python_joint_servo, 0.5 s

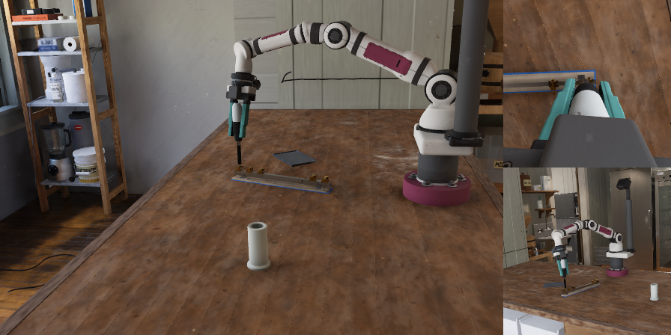R joints 14 59 46 -11 88 -110, 560 -78 147, 10 24 -97, 91 -41 0, 30. Camera 206 1356 516, 20 -93 -31, -98 -20 -4
arm.servo_j([0.246, 1.022, 0.794, -0.185, 1.532, -1.915])
arm.gripper.move(0.030)

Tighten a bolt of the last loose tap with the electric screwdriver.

arm.servo_j([0.256, 1.014, 0.834, -0.168, 1.496, -1.920])
arm.gripper.move(0.000)
